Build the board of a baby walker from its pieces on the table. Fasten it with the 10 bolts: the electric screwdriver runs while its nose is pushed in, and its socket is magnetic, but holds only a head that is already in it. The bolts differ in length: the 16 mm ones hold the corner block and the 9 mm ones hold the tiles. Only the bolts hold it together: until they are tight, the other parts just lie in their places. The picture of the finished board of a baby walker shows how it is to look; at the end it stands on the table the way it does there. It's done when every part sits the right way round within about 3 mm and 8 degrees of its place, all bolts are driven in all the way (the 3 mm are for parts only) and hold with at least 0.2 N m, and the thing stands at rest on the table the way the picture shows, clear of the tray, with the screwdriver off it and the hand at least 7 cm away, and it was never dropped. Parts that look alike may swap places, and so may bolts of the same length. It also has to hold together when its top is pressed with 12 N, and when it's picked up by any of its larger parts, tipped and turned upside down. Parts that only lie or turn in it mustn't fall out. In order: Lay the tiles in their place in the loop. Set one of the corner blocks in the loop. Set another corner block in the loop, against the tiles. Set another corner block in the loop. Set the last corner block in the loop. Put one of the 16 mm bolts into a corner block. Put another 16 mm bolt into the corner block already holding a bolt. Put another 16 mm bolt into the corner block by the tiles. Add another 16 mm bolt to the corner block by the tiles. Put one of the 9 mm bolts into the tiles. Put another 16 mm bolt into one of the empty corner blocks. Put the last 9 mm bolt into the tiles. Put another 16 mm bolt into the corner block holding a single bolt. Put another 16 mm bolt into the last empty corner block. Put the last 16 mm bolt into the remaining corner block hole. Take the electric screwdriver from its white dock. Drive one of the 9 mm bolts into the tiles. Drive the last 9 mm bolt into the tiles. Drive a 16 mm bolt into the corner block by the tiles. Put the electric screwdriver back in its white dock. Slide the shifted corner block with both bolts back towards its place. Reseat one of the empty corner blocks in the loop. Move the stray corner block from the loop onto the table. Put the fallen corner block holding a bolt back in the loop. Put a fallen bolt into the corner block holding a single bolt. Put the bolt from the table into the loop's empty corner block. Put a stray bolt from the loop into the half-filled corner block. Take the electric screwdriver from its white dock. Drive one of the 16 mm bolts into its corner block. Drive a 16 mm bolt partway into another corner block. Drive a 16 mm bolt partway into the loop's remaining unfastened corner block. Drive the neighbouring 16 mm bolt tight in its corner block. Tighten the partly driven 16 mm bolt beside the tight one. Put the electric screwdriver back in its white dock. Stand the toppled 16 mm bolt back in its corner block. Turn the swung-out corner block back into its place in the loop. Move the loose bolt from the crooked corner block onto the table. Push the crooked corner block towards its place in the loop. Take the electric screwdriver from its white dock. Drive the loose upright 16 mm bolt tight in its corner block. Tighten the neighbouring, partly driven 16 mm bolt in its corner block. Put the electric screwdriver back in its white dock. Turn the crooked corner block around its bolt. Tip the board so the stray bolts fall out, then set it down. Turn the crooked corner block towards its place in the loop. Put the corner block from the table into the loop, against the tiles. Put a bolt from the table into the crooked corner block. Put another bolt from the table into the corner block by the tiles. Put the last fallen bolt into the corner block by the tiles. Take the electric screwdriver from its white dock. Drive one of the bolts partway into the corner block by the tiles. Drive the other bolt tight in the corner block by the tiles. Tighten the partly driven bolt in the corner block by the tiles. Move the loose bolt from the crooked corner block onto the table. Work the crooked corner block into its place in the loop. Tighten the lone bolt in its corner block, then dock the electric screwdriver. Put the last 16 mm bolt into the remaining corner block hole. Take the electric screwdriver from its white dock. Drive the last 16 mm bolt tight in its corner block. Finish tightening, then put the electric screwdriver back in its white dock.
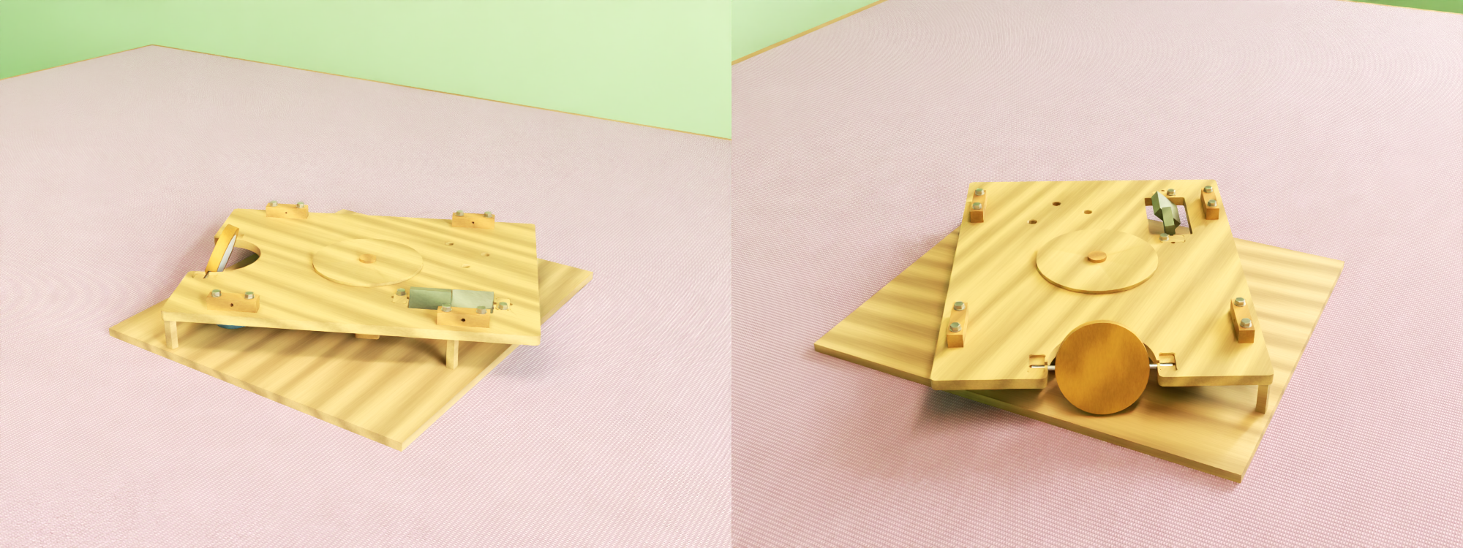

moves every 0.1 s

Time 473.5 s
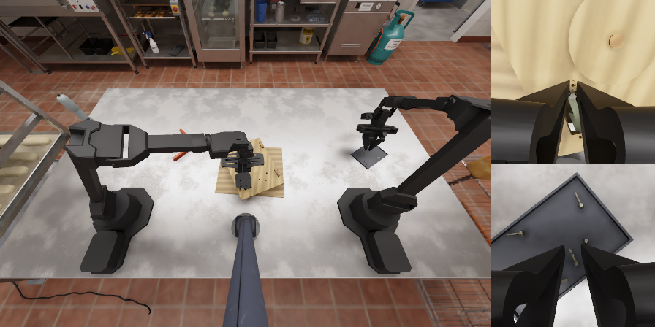C560 R639662355500592460400501502014 L498654321506600502600494506006 E500560

hold
hold
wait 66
R501499501
R501501501 L502496502
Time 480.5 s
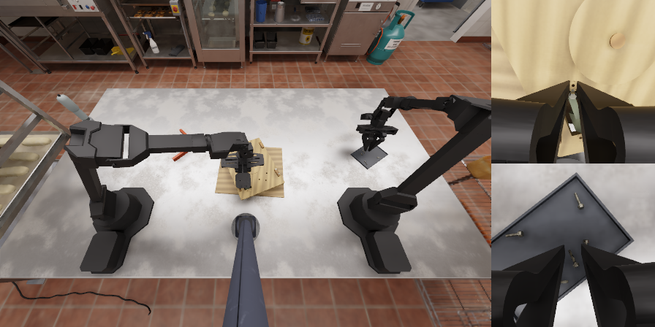C560 R639662355500591459400500502014 L498655321505600502600494506006 E500560

R501504502 L501497502
R501507501 L501499502
R501507501 L501500502
R502507501
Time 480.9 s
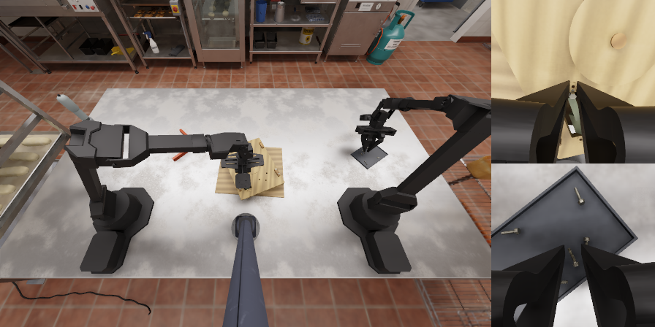C560 R639665355500592460400500502014 L498655321506600502600494506006 E500560

R502506500 L502500503
R502505500 L501500503
R501504500 L501501503
R501503500
